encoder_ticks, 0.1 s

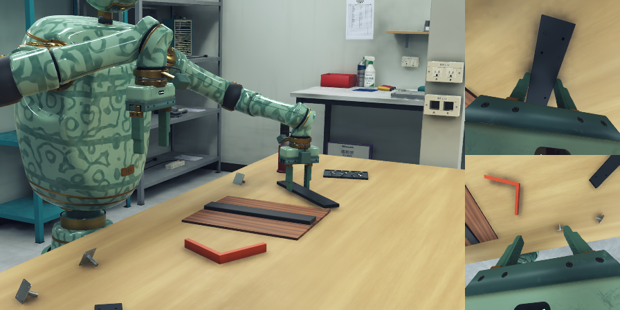R joints 95 64 -70 116 144 -132 100, 438 -309 257, 0 1 -100, 0 -100 -1, 80. L joints 49 59 -49 90 98 -102 13, 487 409 19, 0 -1 -100, 66 75 -1, 47. Torso joints 276. Base. Camera 1169 -1409 502, -44 88 -20, 89 45 2
3127,2779,1255,3367,3683,543,3191,80,2609,2717,1488,3071,3166,885,2196,47,276,0,0,2048

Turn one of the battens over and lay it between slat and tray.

3126,2779,1255,3367,3682,543,3191,80,2606,2718,1489,3069,3163,891,2191,37,276,0,0,2048
